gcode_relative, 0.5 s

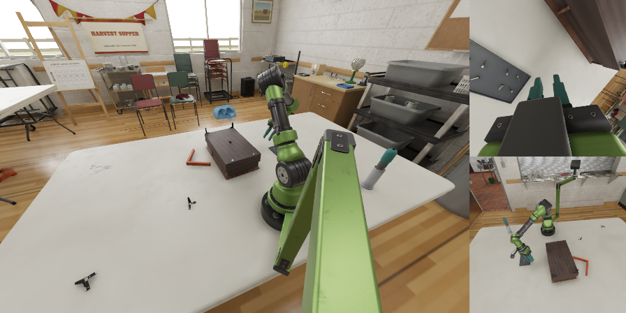R 179 -409 85, 42 9 -90, 88 18 43, 24. Camera 16 421 561, 33 -73 -60, -91 -41 0

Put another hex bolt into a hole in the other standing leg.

G91 G1 X-62.6 Y-2.3 Z-21.5 A1.4 B22.5 C-24.6 S23.8
